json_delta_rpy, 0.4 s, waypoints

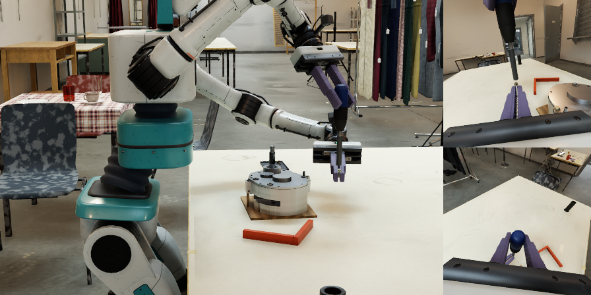R 504 -146 294, 36 -61 -71, -86 -50 0, 34. L 504 -128 104, -17 -96 -21, -98 17 0, 4. Base. Camera 140 -1693 519, 4 98 -21, 100 -4 -1

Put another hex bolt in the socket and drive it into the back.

{"right": {"position": {"x": 1.8, "y": -0.1, "z": -10.8}, "rotation": {"roll": -0.1, "pitch": 0.0, "yaw": 0.0}, "grip": 0.19}, "left": {"position": {"x": 0.1, "y": 0.0, "z": 0.9}, "grip": 0.00}, "base": {"forward": 0.1, "left": 0.0, "turn_left": 0.0}}
